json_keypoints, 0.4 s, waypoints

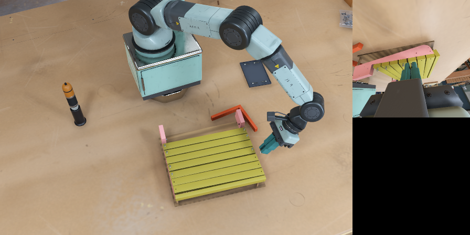R 494 199 99, -7 -56 -83, 99 -12 0, 6. Camera 1105 -281 1219, -60 17 -78, 33 94 -5
{"arm": {"points": [501.6, 265.2, 198.4, 480.6, 200.2, 99.0, 506.6, 196.9, 99.1]}}

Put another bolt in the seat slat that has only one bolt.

{"arm": {"points": [501.9, 248.9, 190.1, 481.3, 183.7, 90.7, 506.3, 180.6, 90.7]}}
